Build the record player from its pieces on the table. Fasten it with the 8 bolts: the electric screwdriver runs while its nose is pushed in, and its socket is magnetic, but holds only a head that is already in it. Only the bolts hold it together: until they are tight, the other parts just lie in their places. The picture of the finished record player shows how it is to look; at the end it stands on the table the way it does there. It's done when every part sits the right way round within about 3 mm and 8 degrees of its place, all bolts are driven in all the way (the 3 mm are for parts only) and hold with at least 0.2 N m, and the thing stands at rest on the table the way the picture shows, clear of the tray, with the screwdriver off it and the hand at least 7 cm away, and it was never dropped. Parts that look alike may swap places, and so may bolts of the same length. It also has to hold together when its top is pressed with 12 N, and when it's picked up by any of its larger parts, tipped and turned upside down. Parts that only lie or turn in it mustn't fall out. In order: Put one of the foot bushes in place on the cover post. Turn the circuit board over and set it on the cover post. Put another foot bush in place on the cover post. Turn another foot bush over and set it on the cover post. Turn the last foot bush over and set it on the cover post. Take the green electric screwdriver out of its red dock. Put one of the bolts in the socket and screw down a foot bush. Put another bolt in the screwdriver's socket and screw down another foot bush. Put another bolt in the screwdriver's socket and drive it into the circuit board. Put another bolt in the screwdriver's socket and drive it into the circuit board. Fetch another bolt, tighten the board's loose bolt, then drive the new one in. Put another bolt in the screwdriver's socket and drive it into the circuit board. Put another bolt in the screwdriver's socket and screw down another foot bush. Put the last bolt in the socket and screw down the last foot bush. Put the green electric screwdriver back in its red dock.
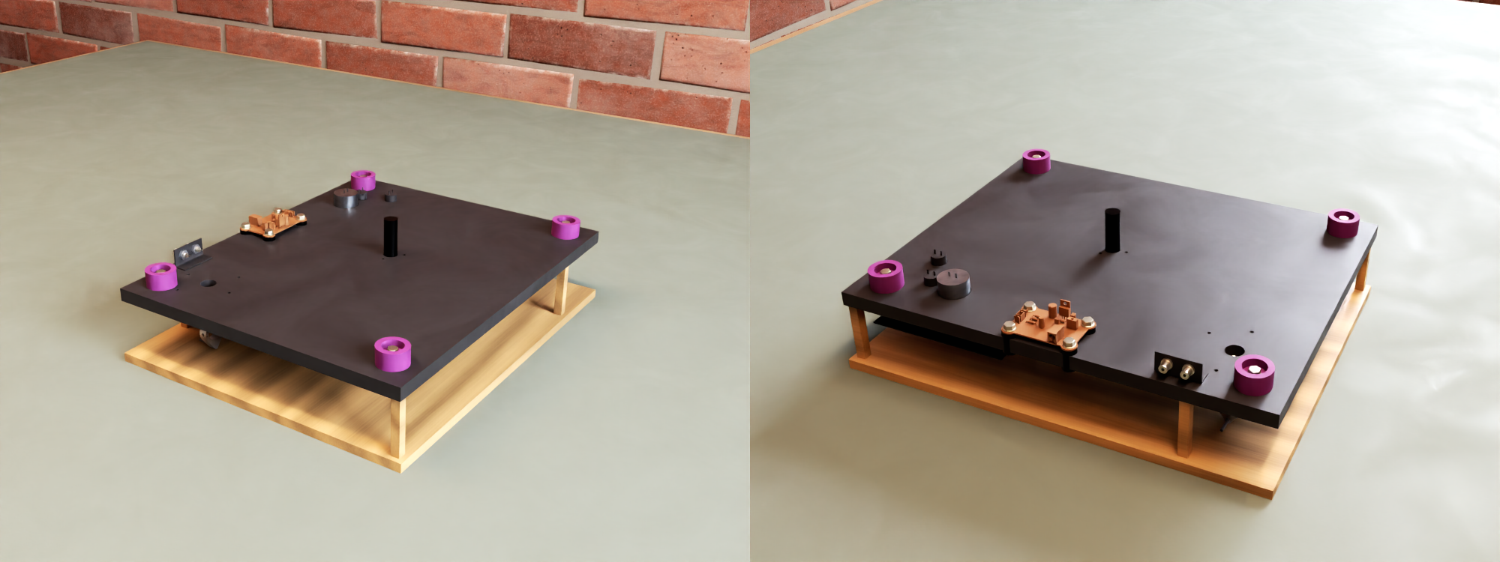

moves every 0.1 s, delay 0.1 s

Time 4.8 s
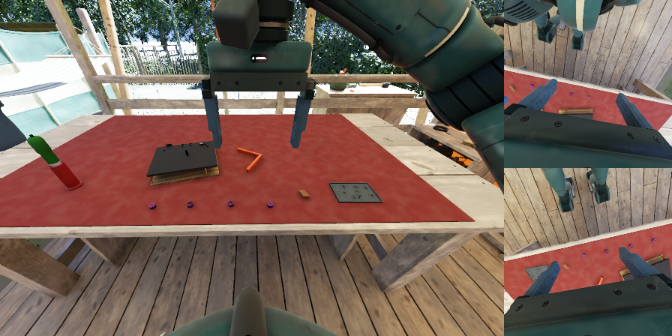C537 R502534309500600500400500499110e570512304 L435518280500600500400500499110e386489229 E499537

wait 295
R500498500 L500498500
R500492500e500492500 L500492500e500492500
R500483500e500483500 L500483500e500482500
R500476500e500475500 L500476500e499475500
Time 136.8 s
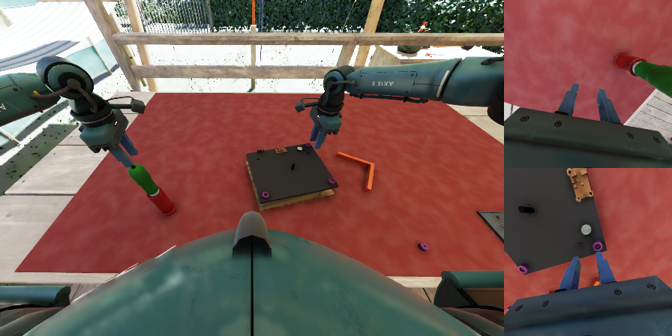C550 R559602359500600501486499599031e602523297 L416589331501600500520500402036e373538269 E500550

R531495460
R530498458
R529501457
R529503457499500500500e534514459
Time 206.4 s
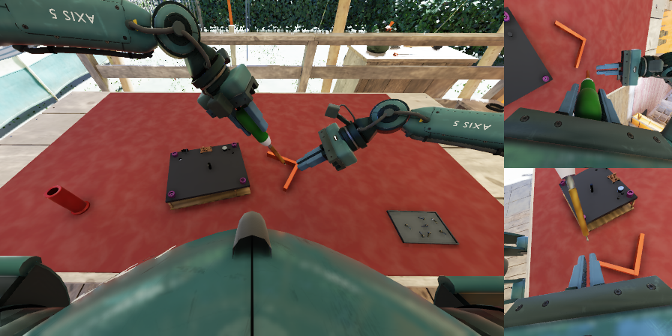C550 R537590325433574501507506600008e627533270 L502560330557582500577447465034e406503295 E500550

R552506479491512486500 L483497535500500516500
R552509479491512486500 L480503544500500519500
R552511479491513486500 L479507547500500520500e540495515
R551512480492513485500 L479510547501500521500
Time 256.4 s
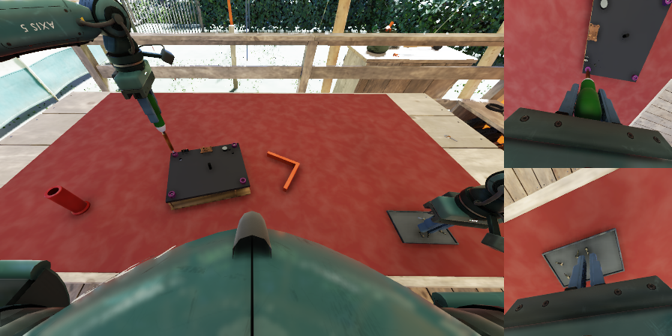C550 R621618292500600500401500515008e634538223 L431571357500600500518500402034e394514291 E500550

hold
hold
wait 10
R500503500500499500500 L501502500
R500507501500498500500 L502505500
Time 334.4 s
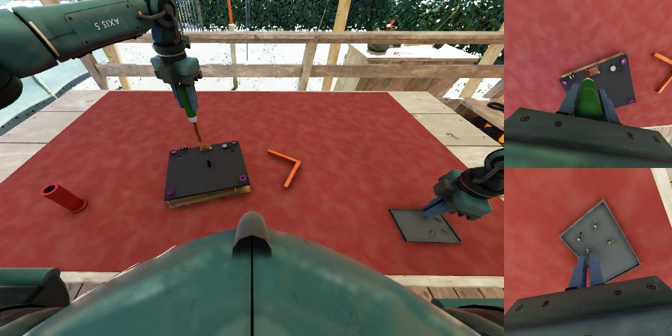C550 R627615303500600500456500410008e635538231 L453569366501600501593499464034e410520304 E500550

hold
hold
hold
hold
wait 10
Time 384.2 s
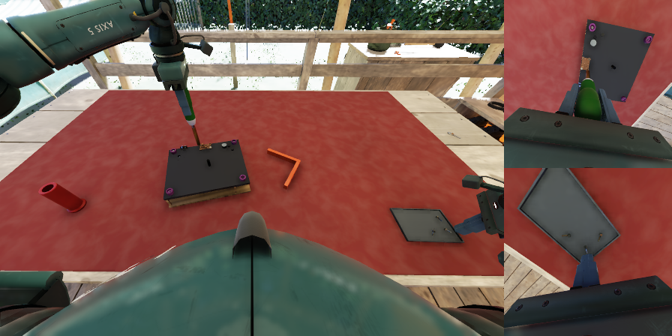C550 R639614289500600500553500585000e633531220 L454567360501600499517499401034e407523303 E500550

hold
hold
hold
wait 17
R499501500500501500500 L500500500
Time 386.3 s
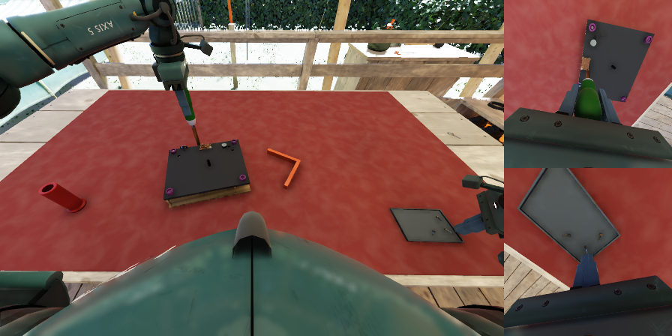C550 R639614289500600500553500585000e633531220 L454567360501600499517499401034e407523303 E500550

R499505500 L500504501
R499508500500502500500 L501506501
R500508500 L501504501
R500506500
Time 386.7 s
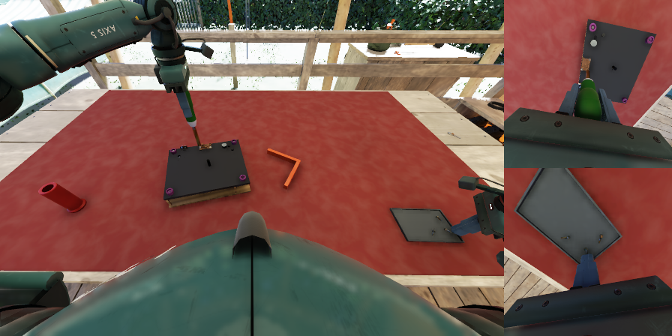C550 R638616290500600500555500584000e633532221 L455569361501600499517499401034e407524303 E500550

hold
R499501500
R496500502
R494500504
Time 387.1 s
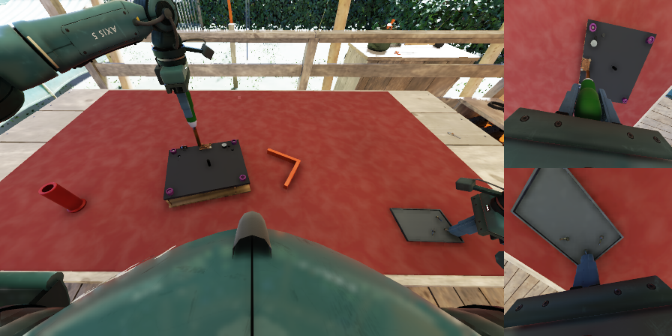C550 R638617290500600500555500584000e633532222 L455569361501600499517499401034e407524303 E500550

R493500505
R494499504
R497496502
R501494499500500500514
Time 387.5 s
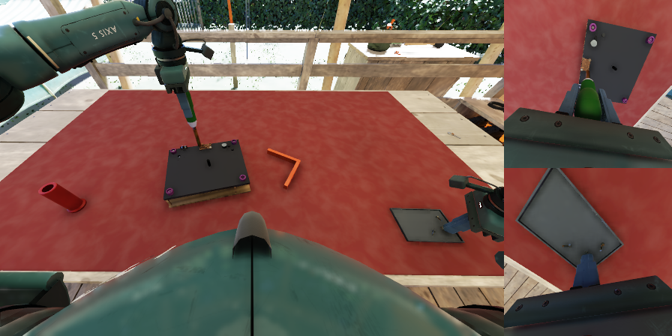C550 R635617291500600500555500584000e634532223 L455569361501600499517499401034e407524303 E500550

R505492496500500501509
R506492496
R504495497
hold
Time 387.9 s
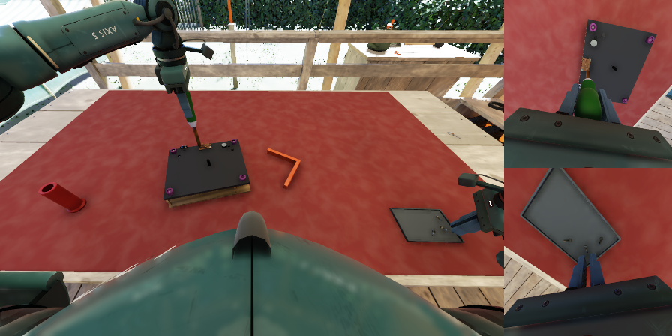C550 R637614290499600500555500584008e633531221 L455569361501600499517499401034e407524303 E500550

hold
hold
hold
hold
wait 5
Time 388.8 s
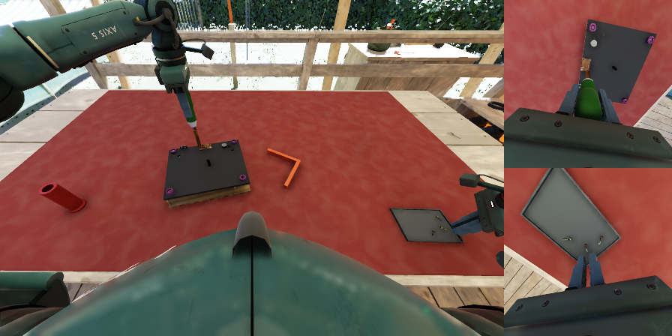C550 R637614290499600500555500584008e633531221 L454569361501600499517499401034e407524303 E500550

hold
hold
hold
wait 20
L500500500
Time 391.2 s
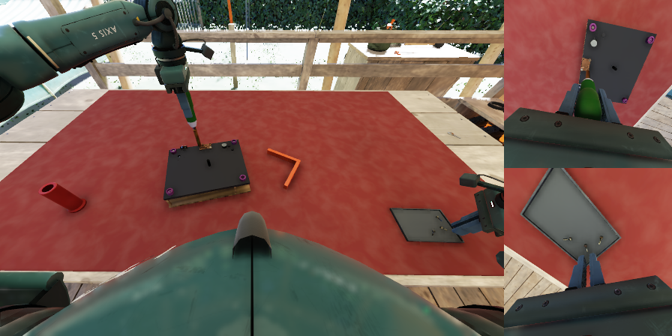C550 R637614290500600500555500584008e633531221 L455569361501600499517499401034e407524303 E500550

L499501500
L499502499
L499503499
L500503500
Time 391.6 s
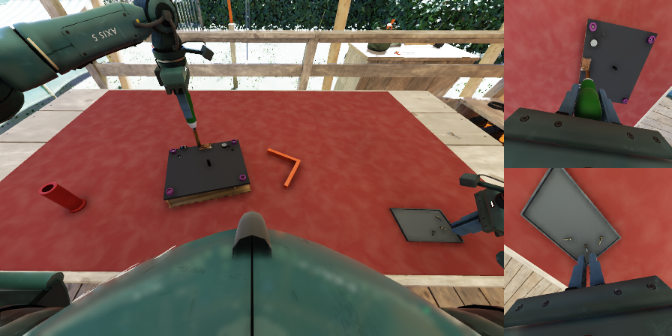C550 R637614290499600500555500584008e633531221 L454571361501600499517499401034e406525303 E500550

L500503500
L501503500
L501503500
L501503500
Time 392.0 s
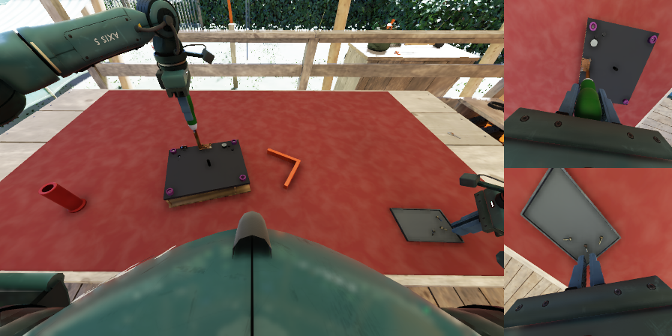C550 R637614290500600500555500584008e633531221 L454572361501600499517499401034e406526303 E500550

L500499500
hold
hold
hold
hold
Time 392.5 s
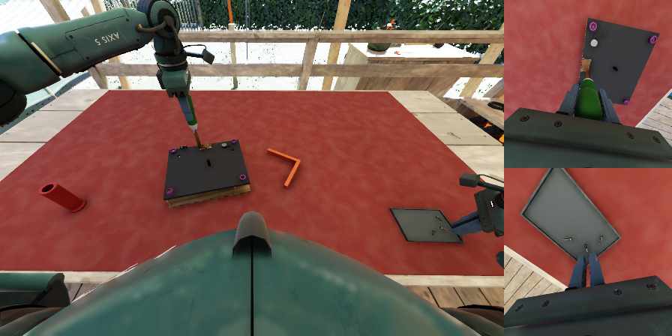C550 R637614290499600500555500584008e633531221 L454572361501600499517499401034e406526303 E500550

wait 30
L500502500
L500506500
L500510500
L500510500
hold
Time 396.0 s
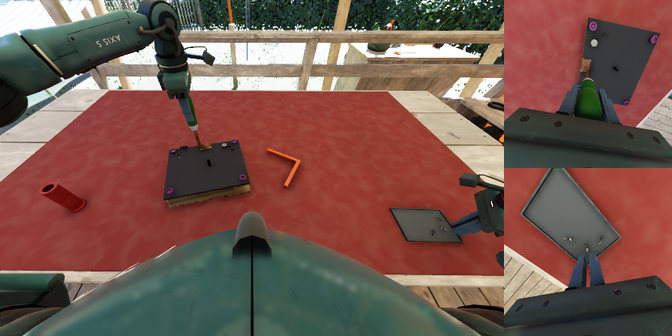C550 R637614290499600500555500584008e633531221 L454573361501600499517499401034e406526304 E500550

hold
hold
hold
hold
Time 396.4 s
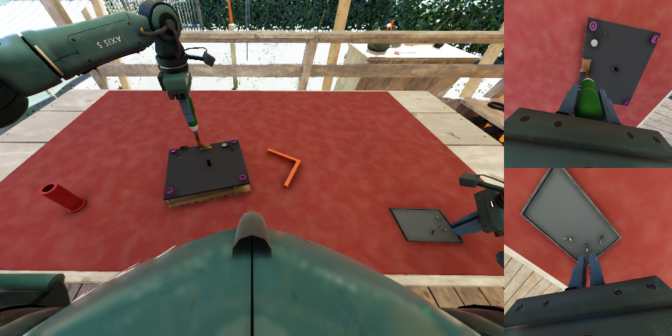C550 R637614290499600500555500584008e633531221 L454573361501600499517499401034e406526304 E500550

hold
L500507500
hold
L500507500
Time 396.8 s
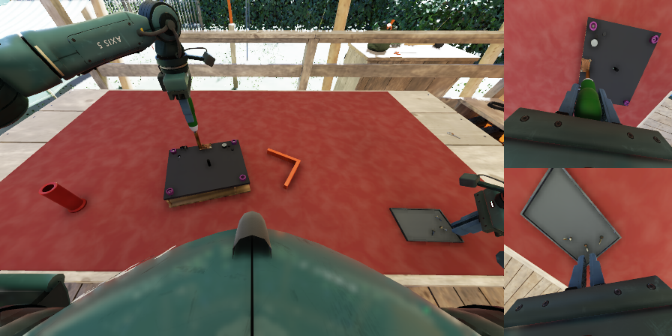C550 R637614290499600500555500584008e633531221 L454573361501600499517499401034e406526304 E500550

hold
L500507500
hold
L500507500
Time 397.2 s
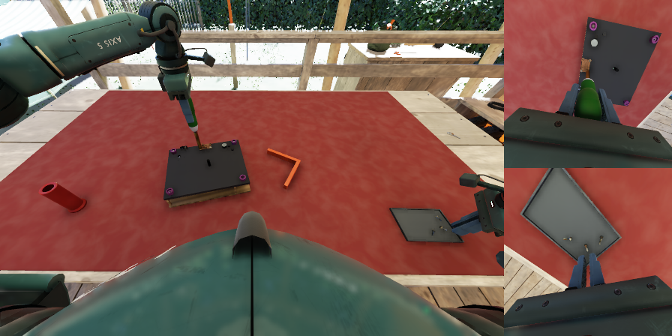C550 R637614290499600500555500584008e633531221 L454574361501600499517499401034e406526304 E500550

hold
hold
hold
hold
